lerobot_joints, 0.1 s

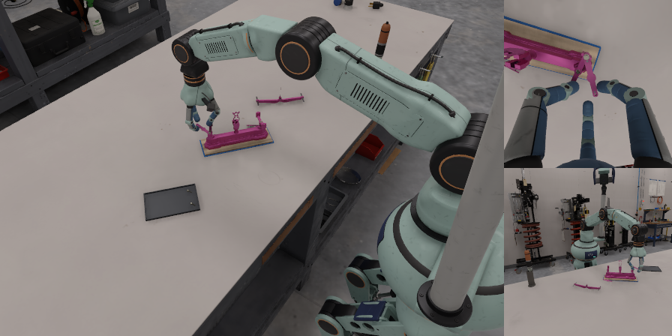R joints -2 60 45 -1 67 -37, 665 29 86, 0 0 -100, 77 63 0, 32, tips 0 -24 146, 21 12 147, -20 12 146. Torso joints 253. Base. Camera -14 649 836, 42 -54 -73, -79 -61 -1
{"j1.pos": -2.4, "j2.pos": 59.6, "j3.pos": 44.6, "j4.pos": -0.5, "j5.pos": 66.6, "j6.pos": -36.7, "grip.pos": 22, "thumb_x.pos": 0.0, "thumb_y.pos": -24.1, "thumb_z.pos": 146.4, "index_x.pos": 20.9, "index_y.pos": 11.9, "index_z.pos": 146.6, "middle_x.pos": -20.4, "middle_y.pos": 11.9, "middle_z.pos": 146.4, "t1.pos": 253.1, "forward.pos": 0.0, "left.pos": 0.0, "turn_left.pos": 0.0}

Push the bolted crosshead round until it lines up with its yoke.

{"j1.pos": -2.3, "j2.pos": 59.6, "j3.pos": 44.5, "j4.pos": -0.6, "j5.pos": 66.6, "j6.pos": -36.8, "grip.pos": 24, "thumb_x.pos": 0.0, "thumb_y.pos": -26.4, "thumb_z.pos": 147.7, "index_x.pos": 21.1, "index_y.pos": 12.0, "index_z.pos": 146.3, "middle_x.pos": -21.1, "middle_y.pos": 12.3, "middle_z.pos": 146.3, "t1.pos": 253.0, "forward.pos": 0.0, "left.pos": 0.0, "turn_left.pos": 0.0}
